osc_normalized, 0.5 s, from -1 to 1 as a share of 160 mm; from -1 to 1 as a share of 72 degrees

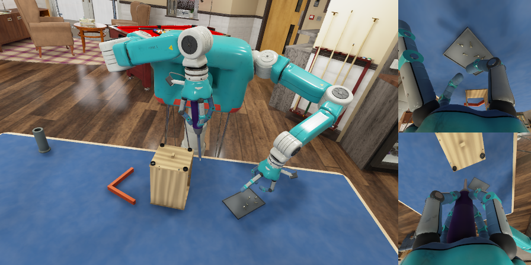R 483 22 370, 2 12 -99, -37 92 11, 25, tips 0 -19 123, 19 0 123, 0 19 122, -19 0 123. L 423 282 80, 0 -21 -98, 79 60 -13, 12, tips 0 12 111, 97 0 108, 0 -13 111, -96 0 108. Base. Camera 1038 39 695, -83 -1 -55, -9 99 11

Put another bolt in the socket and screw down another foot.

[0.121, -0.100, -0.062, -0.107, 0.009, -0.086, 0.84, 0.000, 0.000, 0.000, 0.000, 0.000, 0.000, 0.000, 0.000, 0.000, 0.000, 0.000, 0.000, -0.027, 0.075, -0.163, 0.145, 0.020, 0.206, 0.81, 0.000, 0.000, 0.000, 0.000, 0.000, 0.000, 0.000, 0.000, 0.000, 0.000, 0.000, 0.000, 0.000, 0.000, 0.000]
